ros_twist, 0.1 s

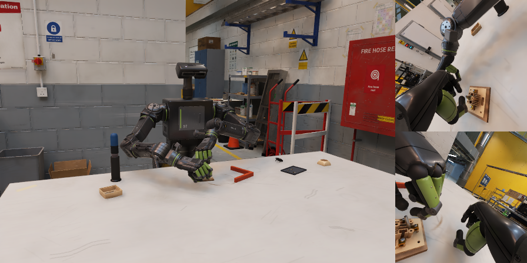R 652 -136 32, 19 46 -86, 66 59 46, 10, tips 17 30 107, 18 65 108, 6 44 74, -10 40 66, -21 39 60. L 545 -97 56, 30 0 -95, -55 81 -18, 2, tips 18 -34 106, 18 -59 108, 6 -43 73, -10 -40 65, -22 -40 57. Base. Camera 1717 -578 468, -92 35 -19, 35 94 1

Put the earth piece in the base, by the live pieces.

right_twist: {linear: {x: 0.000, y: 0.000, z: 0.000}, angular: {x: 0.00, y: 0.00, z: 0.00}}
right_gripper: {position: 0.009}
right_thumb: {thumb_x: 0.000, thumb_y: 0.000, thumb_z: 0.000}
right_index: {index_x: 0.000, index_y: 0.000, index_z: 0.000}
right_middle: {middle_x: 0.000, middle_y: 0.000, middle_z: 0.000}
right_ring: {ring_x: 0.000, ring_y: 0.000, ring_z: 0.000}
right_little: {little_x: 0.000, little_y: 0.000, little_z: 0.000}
left_twist: {linear: {x: -0.013, y: -0.004, z: -0.008}, angular: {x: 0.35, y: -0.20, z: -0.56}}
left_gripper: {position: 0.004}
left_thumb: {thumb_x: 0.000, thumb_y: 0.000, thumb_z: 0.000}
left_index: {index_x: 0.000, index_y: 0.000, index_z: 0.000}
left_middle: {middle_x: 0.000, middle_y: 0.000, middle_z: 0.000}
left_ring: {ring_x: 0.000, ring_y: 0.000, ring_z: 0.000}
left_little: {little_x: 0.000, little_y: 0.000, little_z: 0.000}
cmd_vel: {linear: {x: 0.000, y: 0.000}, angular: {z: 0.00}}
